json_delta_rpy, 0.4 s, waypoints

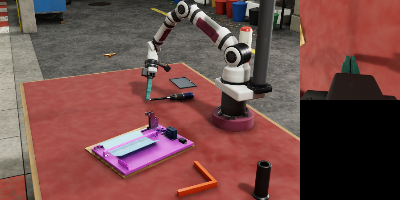R 254 -328 786, 29 39 -87, -11 -89 -44, 2. Camera 795 1218 1456, -31 -87 -38, -94 34 -2

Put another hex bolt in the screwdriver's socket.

{"arm": {"position": {"x": -2.5, "y": -2.6, "z": -3.4}, "rotation": {"roll": 14.3, "pitch": -2.2, "yaw": -0.2}, "grip": 0.00}}
